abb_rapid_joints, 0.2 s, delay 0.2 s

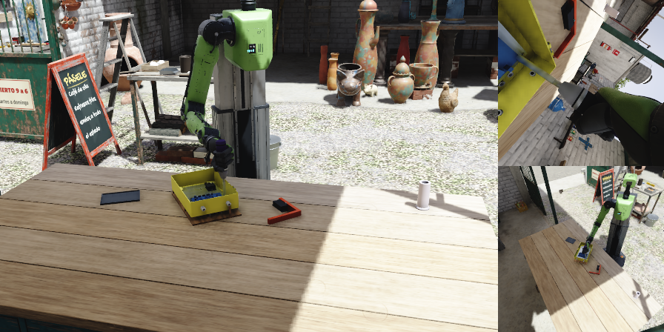R joints 0 19 91 -7 -70, 600 -333 956, 77 -63 -8, 63 78 -4, 0, tips 37 66 101, 20 35 73, 6 33 71, -9 29 65. Torso joints 793. Base. Camera 2179 -750 1590, -88 30 -37, 33 94 -3
MoveAbsJ [0.2,19.4,90.8,-6.9,-69.7], vmax, fine, tool0;
g_MoveTo 0.0;
Set_thumb [37.2,65.8,101.2];
Set_index [19.6,34.5,72.7];
Set_middle [5.5,33.1,71.2];
Set_ring [-8.7,29.0,65.0];
Set_torso [792.7];
Set_base [0.0,0.0,0.0];

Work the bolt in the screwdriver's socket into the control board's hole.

MoveAbsJ [-0.3,19.3,92.5,-10.1,-70.1], vmax, fine, tool0;
Set_thumb [34.2,70.8,98.4];
Set_index [21.6,44.7,52.8];
Set_middle [5.5,44.8,55.9];
Set_ring [-10.8,44.0,56.0];
